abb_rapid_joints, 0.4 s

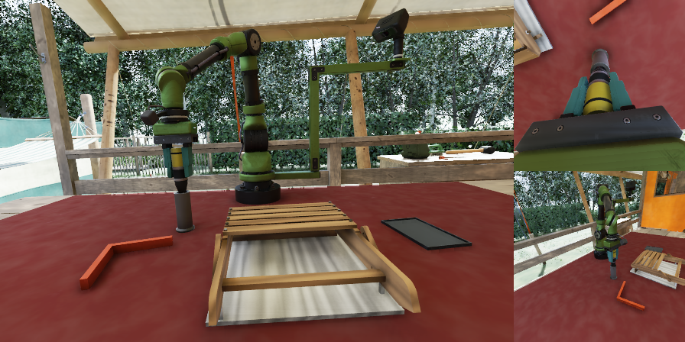R joints -6 8 -42 118 -11 66 126, 278 -182 154, 0 1 -100, -6 -100 -1, 34. Camera 864 39 243, -99 -4 -16, -4 100 -5
MoveAbsJ [-5.8,7.8,-42.0,118.0,-11.3,66.0,125.7], vmax, fine, tool0;
g_MoveTo 33.6;

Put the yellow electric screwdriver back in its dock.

MoveAbsJ [-5.4,8.9,-41.9,118.8,-9.7,64.0,125.5], vmax, fine, tool0;
g_MoveTo 23.8;
